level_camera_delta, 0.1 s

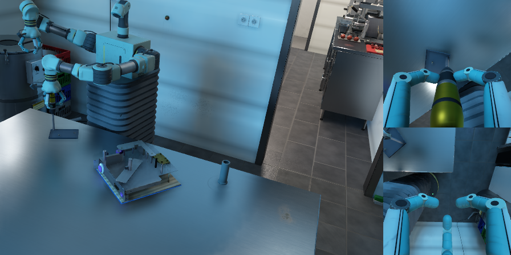R -820 677 2049, 1 100 0, -65 0 76, 36, tips 0 -26 133, 23 13 133, -22 13 133. L -641 879 1794, -1 100 -3, -81 1 59, 28, tips 0 22 133, 17 -13 131, -22 -7 131. Base. Camera 1025, 5 46 89, 99 -11 0

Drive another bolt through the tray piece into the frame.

R500500500500500500501t500500500i501500500m500500500 L494500503500509500485t500488492i477511481m526508481 B500500500
